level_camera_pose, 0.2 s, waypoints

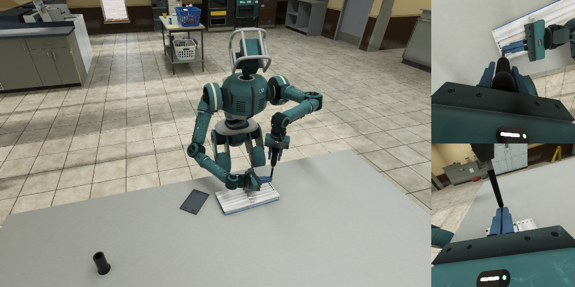R 278 906 983, 95 16 28, 28 0 -96, 2. L 288 766 987, 0 100 0, -97 0 24, 35. Base. Camera 999, 0 57 82, 100 0 0
R570727496595516528528500404002 L572692497500600500403500524035 B500500500

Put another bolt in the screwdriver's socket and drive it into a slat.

R570726496595514528528500404000 L572693497500600500403500524000
